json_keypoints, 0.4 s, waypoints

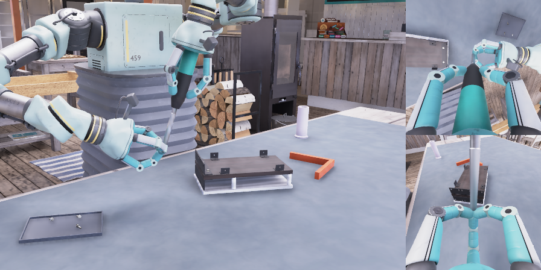R 500 -181 106, 19 89 -41, 76 -39 -51, 0, tips 0 -8 132, 6 4 132, -6 4 132. L 520 -147 250, -13 -24 -96, 30 -93 20, 27, tips 0 21 146, 19 -11 146, -19 -11 146. Base. Camera 1268 -629 389, -78 57 -26, 59 81 1
{"right": {"points": [477.6, -288.6, 154.8, 492.6, -177.4, 111.1, 507.9, -185.3, 100.9], "thumb": [0.0, -7.8, 131.9], "index": [6.4, 4.3, 132.1], "middle": [-6.4, 3.8, 132.5]}, "left": {"points": [535.9, -118.2, 365.8, 527.3, -169.5, 255.1, 513.1, -125.2, 245.8], "thumb": [0.0, 21.3, 146.0], "index": [19.2, -11.4, 145.9], "middle": [-18.7, -10.6, 146.0]}, "base": [0.0, 0.0, 0.000]}

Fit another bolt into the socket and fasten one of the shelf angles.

{"right": {"points": [477.4, -288.6, 154.8, 492.2, -177.4, 111.1, 507.9, -185.4, 100.7], "thumb": [0.0, -5.7, 129.8], "index": [2.8, 1.3, 129.9], "middle": [-2.6, 1.1, 129.4]}, "left": {"points": [534.7, -117.4, 364.7, 516.1, -162.2, 253.7, 521.7, -131.1, 245.0], "thumb": [1.0, -0.8, 134.9], "index": [-14.8, 5.3, 120.9], "middle": [13.2, 4.5, 124.0]}}
